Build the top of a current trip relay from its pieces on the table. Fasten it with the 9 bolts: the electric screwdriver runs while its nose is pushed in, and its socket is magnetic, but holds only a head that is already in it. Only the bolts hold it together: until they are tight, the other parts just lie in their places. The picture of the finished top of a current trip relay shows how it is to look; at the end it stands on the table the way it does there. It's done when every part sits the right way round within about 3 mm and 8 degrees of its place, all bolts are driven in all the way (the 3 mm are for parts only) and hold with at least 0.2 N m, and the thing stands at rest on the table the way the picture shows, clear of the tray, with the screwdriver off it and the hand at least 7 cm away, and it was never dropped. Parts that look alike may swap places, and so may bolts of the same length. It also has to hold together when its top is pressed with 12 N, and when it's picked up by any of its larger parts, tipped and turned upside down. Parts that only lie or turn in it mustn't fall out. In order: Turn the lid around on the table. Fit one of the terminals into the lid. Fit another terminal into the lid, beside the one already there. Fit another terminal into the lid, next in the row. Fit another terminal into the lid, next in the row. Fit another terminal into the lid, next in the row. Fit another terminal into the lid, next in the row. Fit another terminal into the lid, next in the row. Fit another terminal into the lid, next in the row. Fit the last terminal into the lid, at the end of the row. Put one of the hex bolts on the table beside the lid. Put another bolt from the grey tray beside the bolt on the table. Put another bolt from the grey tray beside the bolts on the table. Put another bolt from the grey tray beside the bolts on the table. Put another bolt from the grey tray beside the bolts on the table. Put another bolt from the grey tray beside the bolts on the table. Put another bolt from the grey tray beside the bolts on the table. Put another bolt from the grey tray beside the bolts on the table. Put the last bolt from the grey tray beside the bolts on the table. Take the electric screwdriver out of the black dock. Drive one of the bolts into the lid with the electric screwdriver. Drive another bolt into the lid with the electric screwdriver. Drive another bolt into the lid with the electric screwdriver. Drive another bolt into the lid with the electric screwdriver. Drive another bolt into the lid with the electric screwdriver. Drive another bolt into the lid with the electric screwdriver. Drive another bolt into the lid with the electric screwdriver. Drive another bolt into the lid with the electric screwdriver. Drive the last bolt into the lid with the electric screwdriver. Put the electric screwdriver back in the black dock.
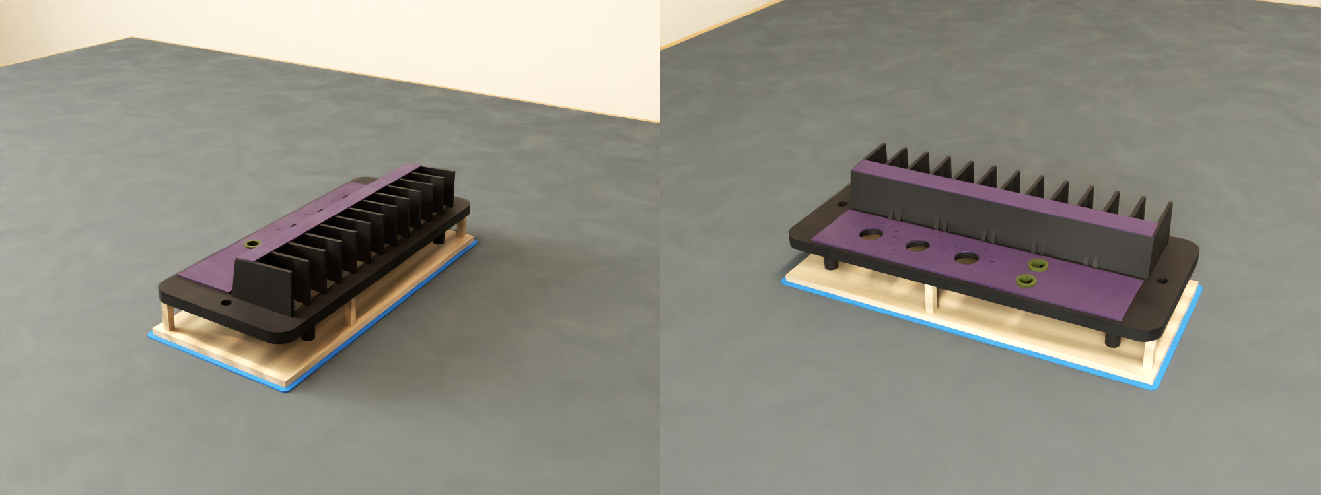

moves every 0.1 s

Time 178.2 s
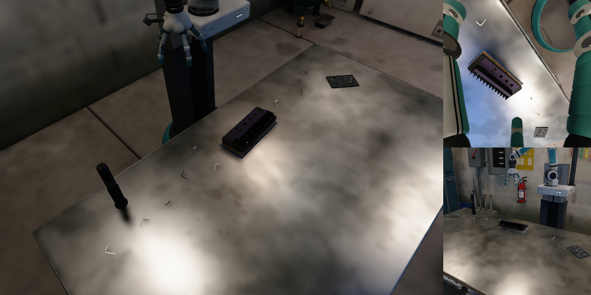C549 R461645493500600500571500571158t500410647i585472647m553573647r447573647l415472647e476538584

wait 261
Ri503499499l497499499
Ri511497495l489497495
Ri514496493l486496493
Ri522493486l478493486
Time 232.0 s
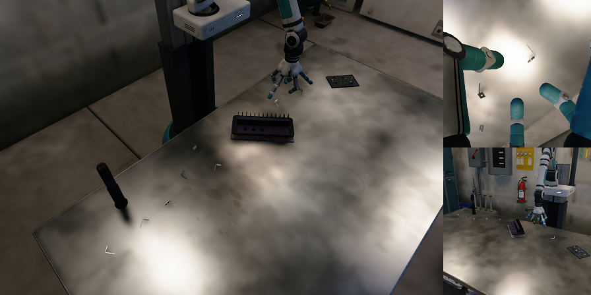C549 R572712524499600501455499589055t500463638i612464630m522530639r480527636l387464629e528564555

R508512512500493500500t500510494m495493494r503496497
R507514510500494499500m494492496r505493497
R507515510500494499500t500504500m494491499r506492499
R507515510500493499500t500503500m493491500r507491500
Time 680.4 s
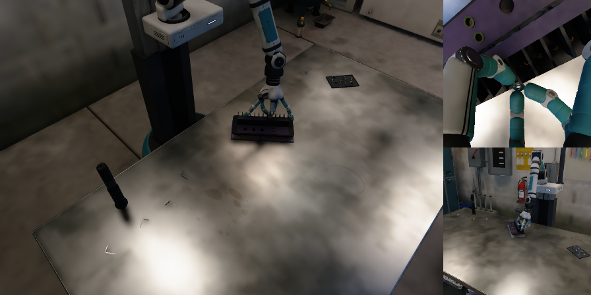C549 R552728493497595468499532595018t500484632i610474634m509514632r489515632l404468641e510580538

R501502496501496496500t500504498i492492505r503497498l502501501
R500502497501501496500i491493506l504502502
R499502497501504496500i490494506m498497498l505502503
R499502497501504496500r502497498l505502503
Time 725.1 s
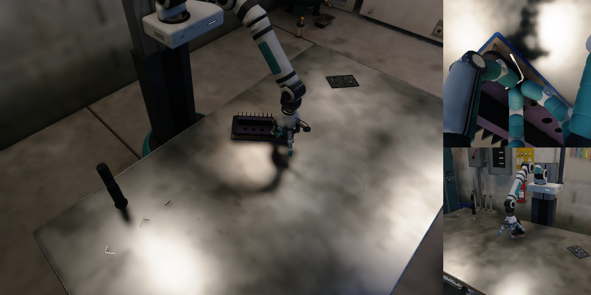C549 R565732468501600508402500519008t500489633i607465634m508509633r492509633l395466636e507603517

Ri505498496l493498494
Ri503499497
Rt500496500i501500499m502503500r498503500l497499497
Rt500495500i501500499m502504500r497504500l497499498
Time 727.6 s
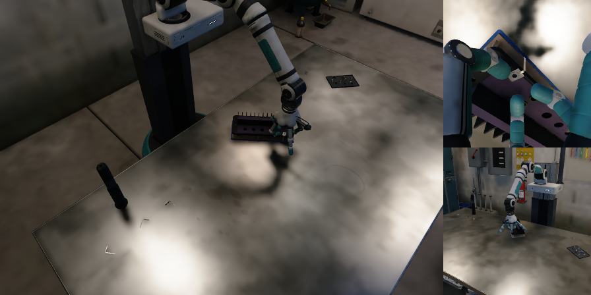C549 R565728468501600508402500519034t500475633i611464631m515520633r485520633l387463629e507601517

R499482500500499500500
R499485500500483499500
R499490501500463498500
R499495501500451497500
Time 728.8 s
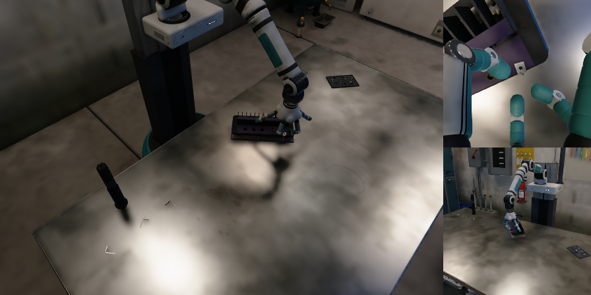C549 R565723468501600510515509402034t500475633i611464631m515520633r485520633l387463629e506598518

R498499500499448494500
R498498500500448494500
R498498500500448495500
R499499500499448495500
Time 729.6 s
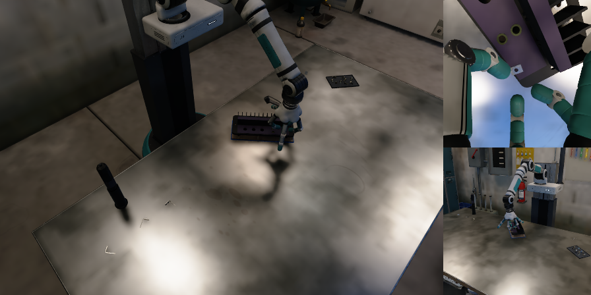C549 R565722468502599512600498503034t500475633i611464631m515520633r485520633l387463629e505598517

R499499500499447494500
R499498501499448494500
R498499501499449494500
R499499500499454494500
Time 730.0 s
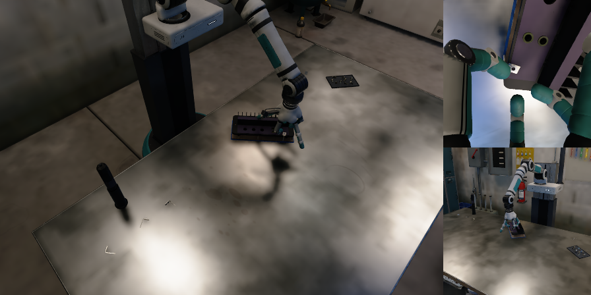C549 R565722468502599512563489577034t500475633i611464631m515520633r485520633l387463629e505598517

R499499500500461495500
R499499500500467496500
R500500500499469496500
R502502499499477497500
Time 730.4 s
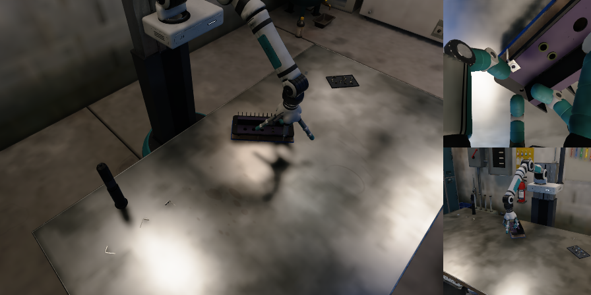C549 R565722468502599513523487596034t500475633i611464631m515520633r485520633l387463629e505599517

R504505498500490498500
R505506498
R504504498
R503502499
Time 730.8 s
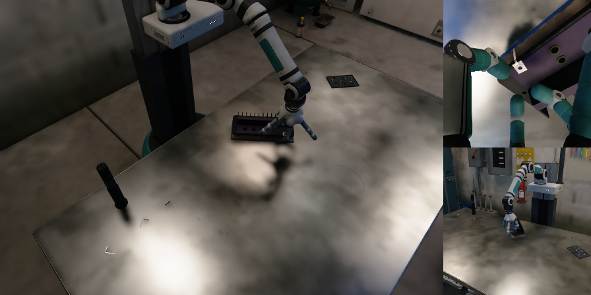C549 R568725467502599513514487598034t500475633i611464631m515520633r485520633l387463629e506602517

hold
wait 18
Rt500501499i502499498m500499499r501499499
R498502500500502500500t500503498i501500499m498498498r502497498l502500501
R496505501500505500500t500506497i499500501m497496497r503495497l505502504
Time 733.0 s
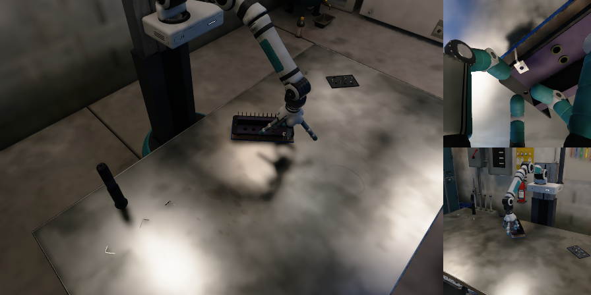C549 R568725467502599513515487598034t500475633i611464631m515520633r486520633l387463629e507603516

R495510501500508501500t500508496i496501504m496494496r504494496l506502505
R494513502500508501500i494502505m496495497l506502505
R495512502501505500500t500497502i504499497m501502502r499502502l497499497
R497508502500503500500t500495504
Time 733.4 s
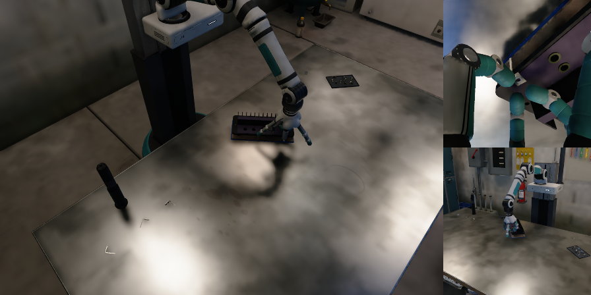C549 R566731468503599513525487596020t500482629i606465635m511515629r489515629l393465634e507605516

R498505501r497504503l495498496
R499504502
R499502501m501501501l499500499
hold
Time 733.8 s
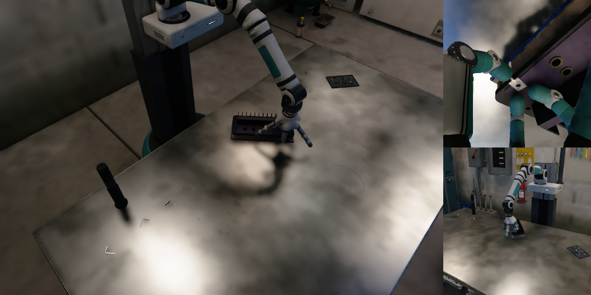C549 R566732468503599513527487596029t500477633i613464629m513518632r487519632l388463629e507607516

hold
Rt500503500m499500501r501499500
Rt500505500m498497501r503496501
Rt500505500m497497501
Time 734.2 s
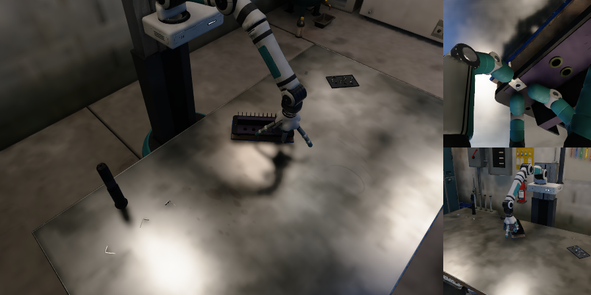C549 R566732468503599513526487596026t500480633i613464629m512517632r487518632l388464629e507607515

Rt500505500m497496501
Rt500502500m499499500r501498500
Rt500503498i499500501m499498499r501498499l500500501
Rt500505496i495501504m497496497r503496497l502500502
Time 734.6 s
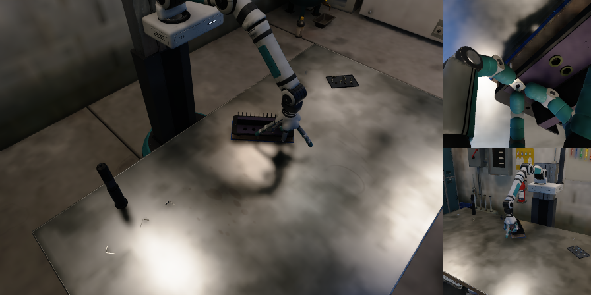C549 R567732468503599513527487596019t500483633i613464629m510514632r489515632l387464629e507606516

Rt500507495i494502505m496495496r504494496l505501504
Rt500504497i494502505m498497498r502497498l506502505
Rt500503498i494502505m498498499r502498499l506502505
hold
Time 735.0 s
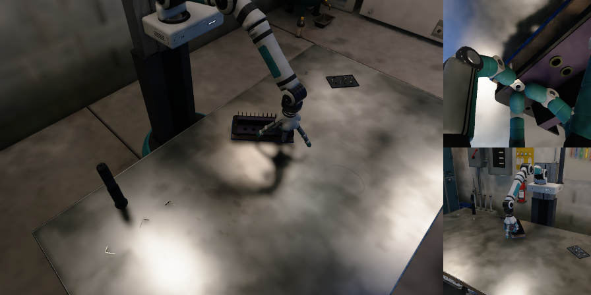C549 R566732468503599513526487596018t500484632i608465633m510513632r489514632l393465634e507607516

Ri495502504l504501503
R498501501501500499500l504501503
R498501500503500499500
R499501500505500498500l501501501
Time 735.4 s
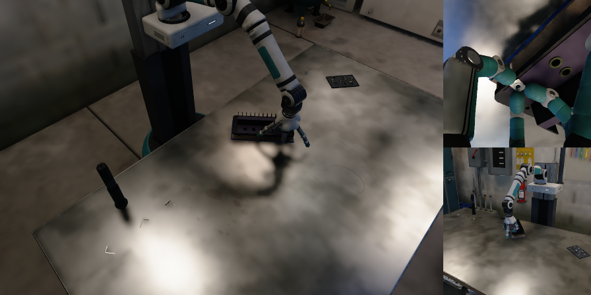C549 R566732468503599515526484595018t500484632i604465636m510514632r489514632l397466637e507607515

R499501500506500498500
R499502500505501498500
hold
R499501500501500499500t500502499m498498498r502497498
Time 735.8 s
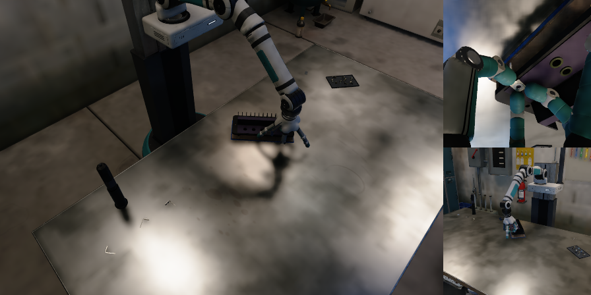C549 R566732468505598521526479594018t500484632i604465636m510514632r490515632l397467637e506610513

hold
R498500500
R498499500500501500500
R499498500
hold
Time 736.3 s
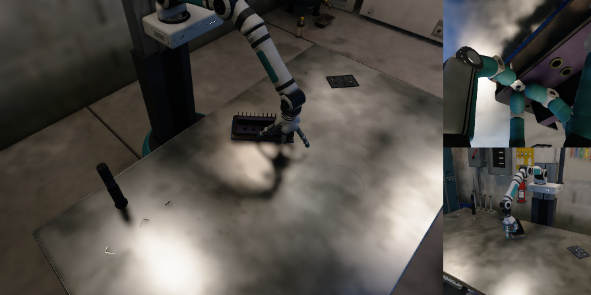C549 R566732468505598521526478594018t500484632i603465637m510514632r490514632l397467637e506610513

hold
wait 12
Rr503498498
hold
hold
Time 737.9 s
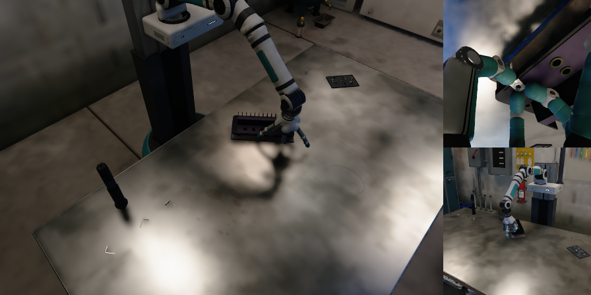C549 R566732468505598521526478594018t500484632i603465637m510513632r490514632l397467637e506610513

Rm497499499
hold
hold
hold
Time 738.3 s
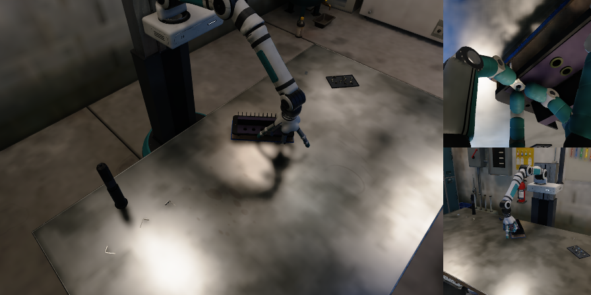C549 R566732468505598521526478594018t500484632i603465637m510514632r490514632l397467637e506610513

hold
hold
hold
hold
hold
Rm497499498
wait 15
R499498500
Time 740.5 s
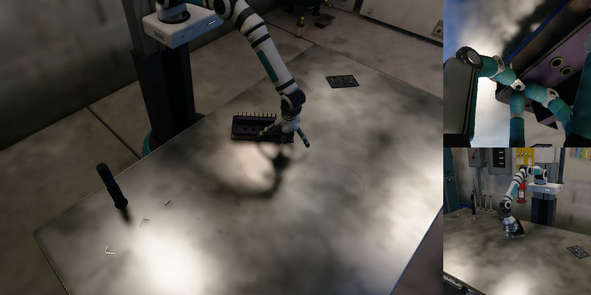C549 R566732468505598521526478594018t500484632i603465637m510514632r490514632l397467637e506610513

R499496500
R499491499
R498485498
R497477499
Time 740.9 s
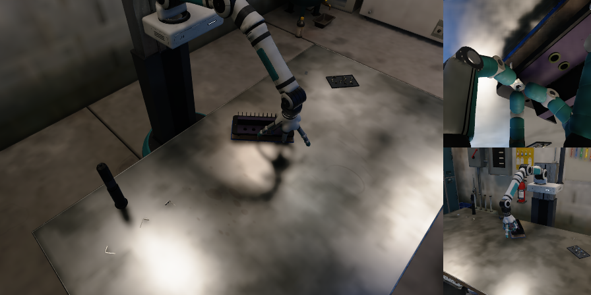C549 R566729467505598521526478594018t500484632i603466637m510514632r490514632l397467637e505608513

R495471502499500500500
R492470510494498501500
R488472518488495503500
R481478524484494504500
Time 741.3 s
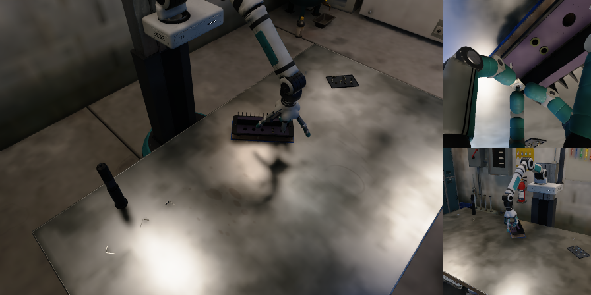C549 R563717470503599512523487596018t500484632i603466637m510514632r490514632l397467637e503592519

R474484527484494504500
R469491529484494504500
R469496530484494503500
R476502532485495503500r504498497
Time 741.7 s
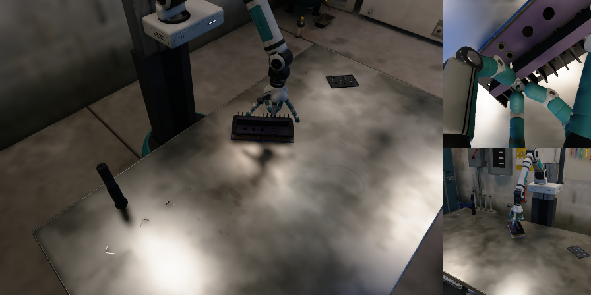C549 R551713481499599488515512598018t500484632i603466637m510514632r490514632l397467637e500573531

R485505534486495503500
R493509531488496503500
R499512526491497502500
R500515516495498501500
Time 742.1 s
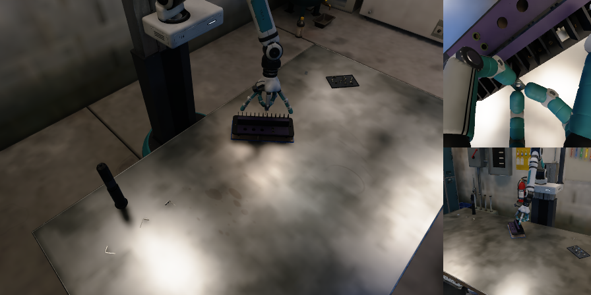C549 R547717494497596471508529595018t500484632i603466637m510514632r490514632l397467637e503570540

R499516507498499501500
R498512501
R499507499
R499502499
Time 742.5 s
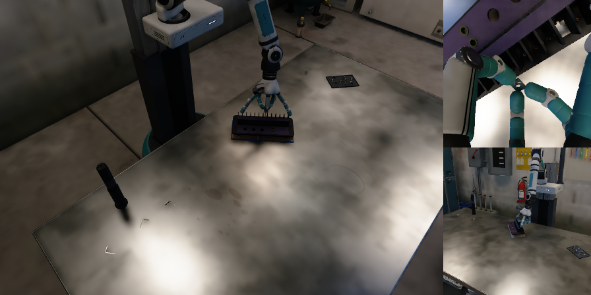C549 R548722495497595469507531595018t500484632i603466637m510514632r490514632l397467637e507574540

hold
hold
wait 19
Rm496499499
hold
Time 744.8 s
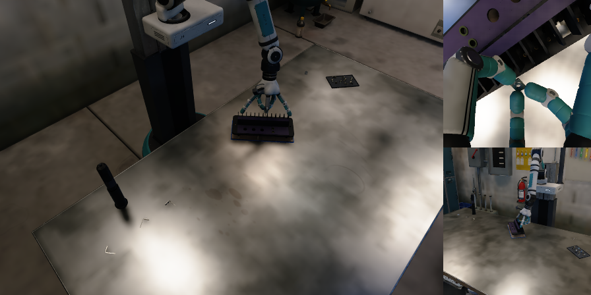C549 R547723495497595469507531595018t500484632i603466637m510514632r490514632l397467637e507574540

hold
hold
Rt500501499
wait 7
Rm497499498
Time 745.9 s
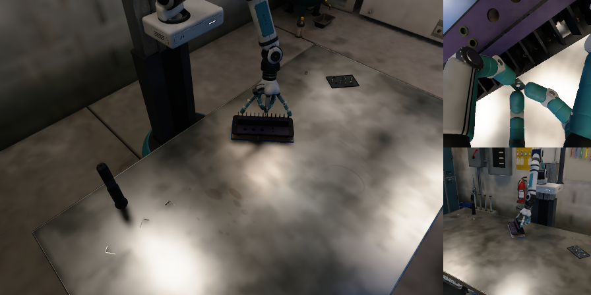C549 R547723495497595469507531595018t500484632i603466637m510514632r490514632l397467637e507574540

hold
hold
hold
hold
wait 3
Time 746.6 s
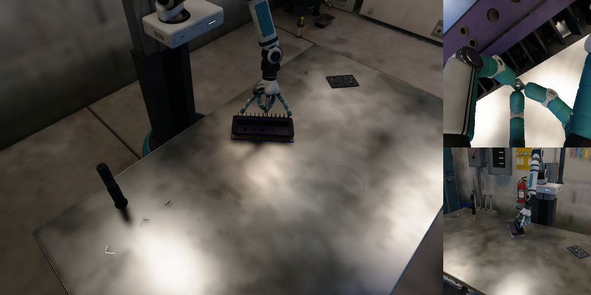C549 R547723495497595469507531595017t500484632i603466637m510513632r490514632l397467637e507574540

hold
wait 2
R499500500499500499500
R499500497i499501501l501500501
R498501495498499499500i497501502l502500501
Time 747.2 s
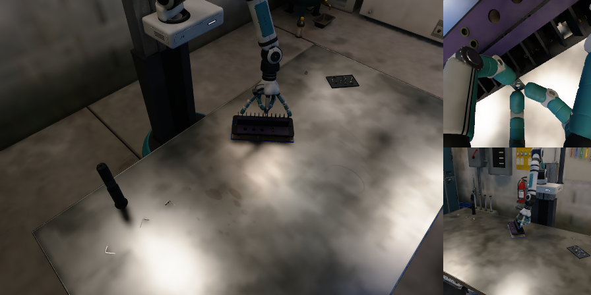C549 R548723494497595468507532594017t500484632i603467637m510513632r490514632l397467637e507574540

R498502495i496501503l504501502
R498504498i495502503l505501503
R499503498i495502503r503498498l505501503
R498503499t500501500l503501502
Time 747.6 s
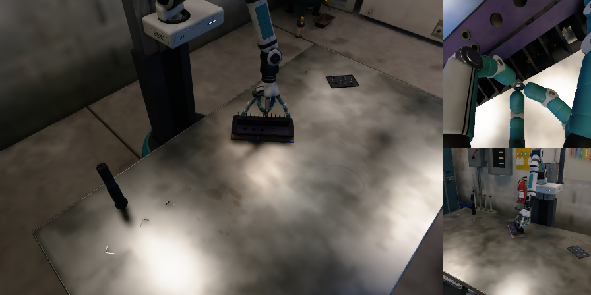C549 R548725493498594467506533594017t500484632i597469641m510513632r490514632l403468641e507575539

R498503499i499500501l501501501
R498503499i501500500m498500499r503499499l499500500
R499503499i501500499l499500499
R499504500i501500499l499500499
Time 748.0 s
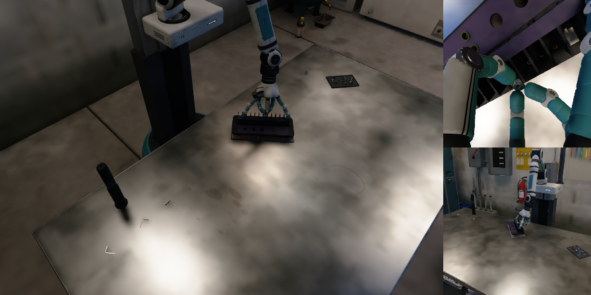C549 R548726493498594466506534594017t500484633i599468640m510514632r490514632l402467640e508576538

Ri501500499l499500499
Rl498500499
Ri501501500
Rr502499499
hold
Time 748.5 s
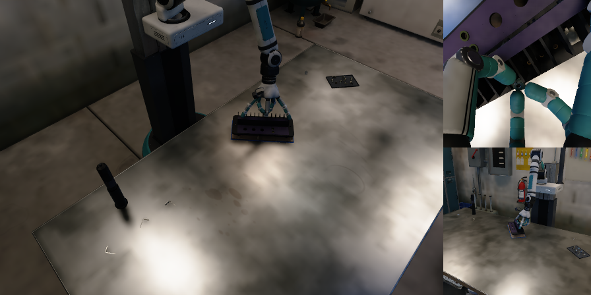C549 R548726493498594466506534594017t500484633i601466638m510514632r490514632l399466638e508577538

Rl500501500
Ri500501500
hold
R497501500
hold
R496501500l500501500
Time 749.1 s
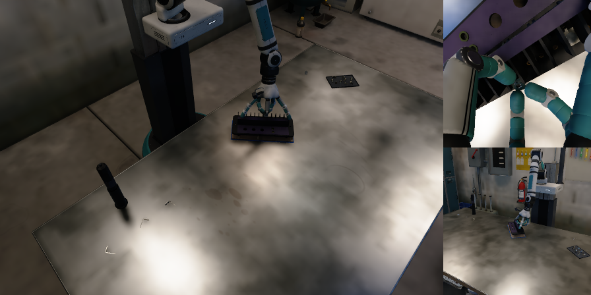C549 R547726493498594466506534594017t500484633i602466637m510514632r490514632l399466638e508577538

R497502500
R497502500500501500500
R497502500500504500500
R497503500501506499500
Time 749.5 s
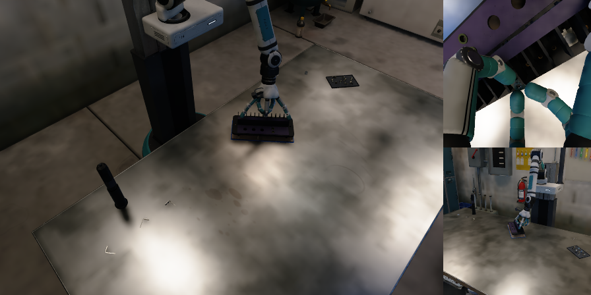C549 R547726493497594466508534594017t500484633i602465637m510514632r490514632l397466637e508577538

R497503501501506499500
R497503501501505500500
hold
R497503500500501499500l501501502
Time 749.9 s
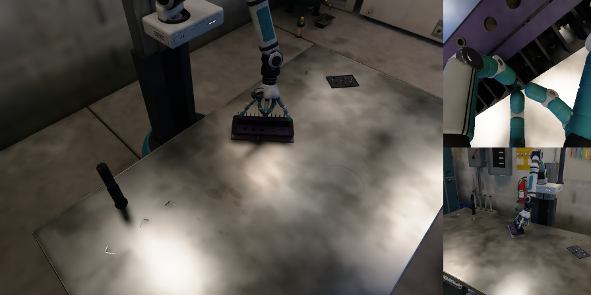C549 R547727493495594466513534593018t500484633i603465636m510514632r490514632l397466636e509578538

R497503500500497499500
R497502501501494500500l502501502
R498502501501492500500t500502499m499498499r501498499l502501501
R499502501501491499500l500502500
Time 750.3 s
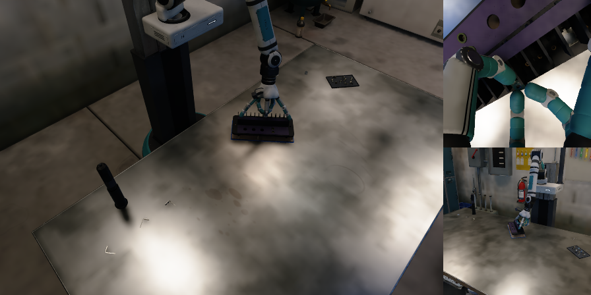C549 R547727493498594466506535594018t500484633i605467635m510514632r490514632l396464636e509577538

R499502500501491499500l502503502
R499502500501493499500
R499502500501496499500
R498502500501499499500
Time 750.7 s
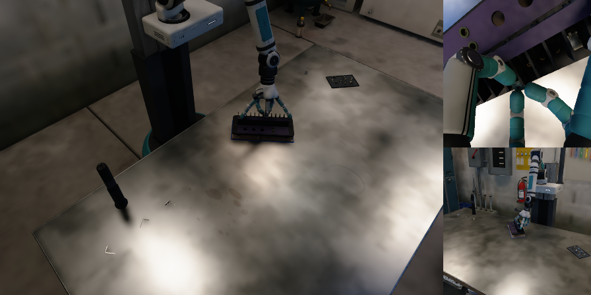C549 R547727493500594466499534594017t500484632i606466635m510514632r490514633l395464636e508577538

R498502500501503500500
R498502500501506500500
R498502500501506499500l503502502
R497502500501505499500
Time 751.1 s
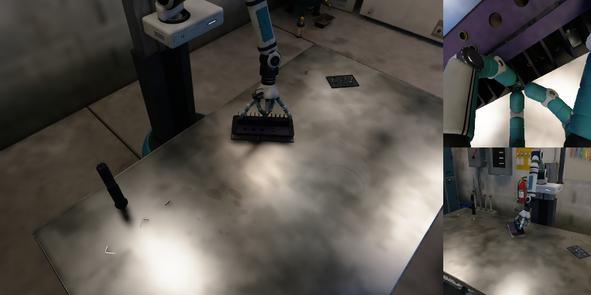C549 R547727493498594466506534594017t500485632i604463635m510513632r490514633l394466635e508577538

hold
Rl504501503
hold
hold
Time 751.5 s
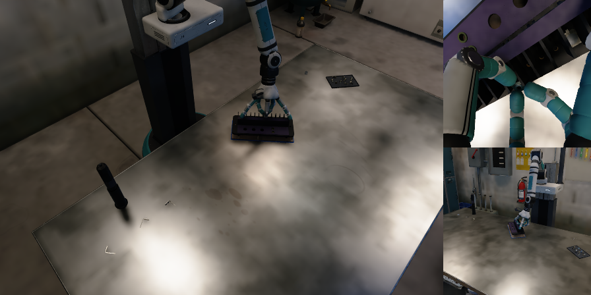C549 R547727493498594466506534594016t500485632i604463635m510513632r490514633l394466635e508578538

hold
hold
hold
hold
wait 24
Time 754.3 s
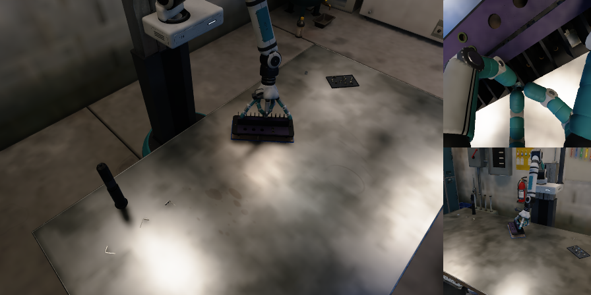C549 R547727493498594466506534594016t500485632i604463635m510513632r490513632l394466635e508578538

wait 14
Rm499499499
hold
Rr501500500
hold
hold
hold
